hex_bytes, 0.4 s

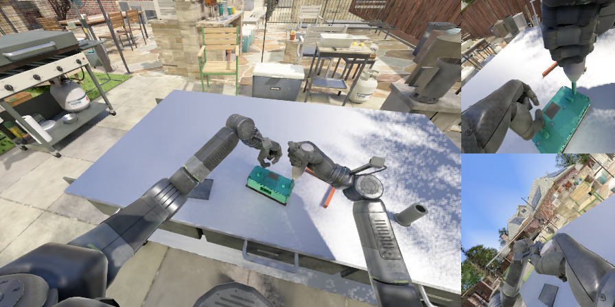R 150 350 348, -100 -8 -5, -4 -16 99, 0, tips 37 65 102, 19 34 73, 5 33 72, -9 28 69, -21 27 68. L 146 498 429, 13 97 -22, -85 0 -52, 1, tips 17 -35 107, 18 -59 108, 6 -43 74, -10 -40 66, -21 -39 59. Base. Head 14 41. Camera 597, -1 71 71, 100 2 0

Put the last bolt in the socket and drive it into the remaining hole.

7FE803804807807800FFF8008008007F58027F2800800800800800800800800800800800800800800800FE5800800800800800800800800800800800800800800800800800800800800
